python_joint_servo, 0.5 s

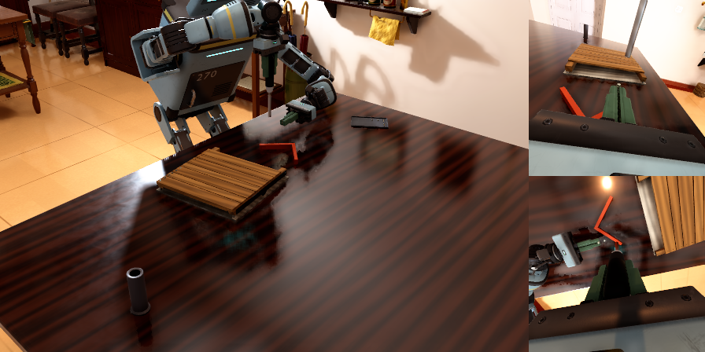R joints 147 15 -88 79 -68 103 57, 522 -48 304, 1 0 -100, 17 -99 1, 29. L joints 71 38 -51 104 -64 36 -62, 520 24 97, 17 -98 -14, -99 -17 0, 2. Torso joints 324. Base. Camera 1921 -1150 920, -69 53 -50, 61 79 0
right.servo_j([2.566, 0.263, -1.534, 1.374, -1.190, 1.790, 0.987])
right.gripper.move(0.029)
left.servo_j([1.247, 0.670, -0.895, 1.810, -1.117, 0.622, -1.087])
left.gripper.move(0.002)
torso.move(0.324)
base.move(0.000, 0.000, 0.000)

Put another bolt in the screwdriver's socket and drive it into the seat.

right.servo_j([2.547, 0.153, -1.537, 1.316, -1.203, 1.757, 1.031])
right.gripper.move(0.000)
left.servo_j([1.255, 0.665, -0.906, 1.812, -1.131, 0.613, -1.072])
left.gripper.move(0.003)
